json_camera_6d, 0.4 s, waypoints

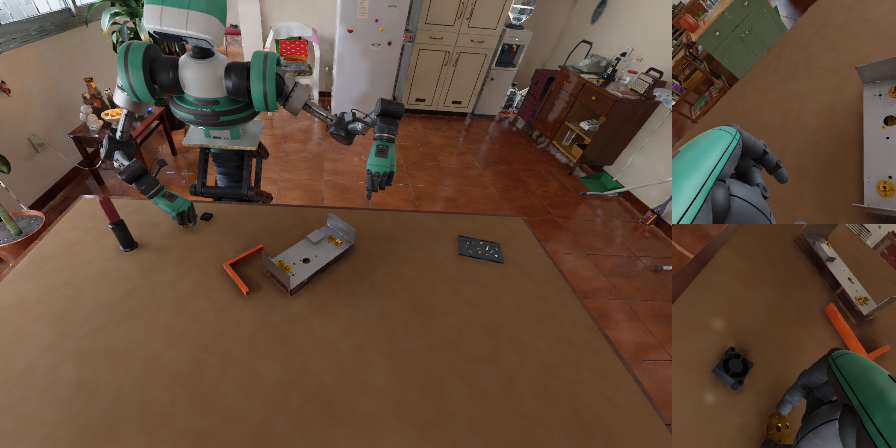R -503 -4 1034, -4 73 68, 98 16 -11, 14, tips 15 25 125, 15 64 126, 7 44 66, -10 42 58, -22 41 53. L 98 -97 875, -7 73 68, 16 -66 73, 23, tips 15 -20 125, 15 -73 125, 7 -44 75, -10 -41 66, -21 -39 60. Base. Camera 1515, 7 -73 -68
{"right": {"position": [-0.503, -0.004, 1.034], "rotation": [0.188, -0.662, 0.725, 0.981, 0.160, -0.109], "gripper": 0.014, "thumb": [0.015, 0.025, 0.125], "index": [0.015, 0.064, 0.126], "middle": [0.007, 0.044, 0.066], "ring": [-0.010, 0.042, 0.058], "little": [-0.022, 0.041, 0.053]}, "left": {"position": [0.098, -0.097, 0.875], "rotation": [-0.984, -0.161, 0.075, 0.164, -0.659, 0.734], "gripper": 0.023, "thumb": [0.015, -0.020, 0.125], "index": [0.015, -0.073, 0.125], "middle": [0.007, -0.044, 0.075], "ring": [-0.010, -0.041, 0.066], "little": [-0.021, -0.039, 0.060]}, "base": [0.000, 0.000, 0.000]}

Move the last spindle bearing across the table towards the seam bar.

{"right": {"position": [-0.422, 0.021, 1.016], "rotation": [0.198, -0.652, 0.732, 0.979, 0.166, -0.117], "gripper": 0.001, "thumb": [0.015, 0.033, 0.124], "index": [0.016, 0.056, 0.123], "middle": [0.007, 0.045, 0.065], "ring": [-0.010, 0.042, 0.059], "little": [-0.021, 0.041, 0.054]}, "left": {"position": [0.098, -0.097, 0.875], "rotation": [-0.984, -0.162, 0.074, 0.164, -0.659, 0.734], "gripper": 0.023, "thumb": [0.015, -0.020, 0.125], "index": [0.015, -0.073, 0.125], "middle": [0.006, -0.044, 0.075], "ring": [-0.010, -0.041, 0.066], "little": [-0.021, -0.040, 0.060]}, "base": [0.000, 0.000, 0.000]}
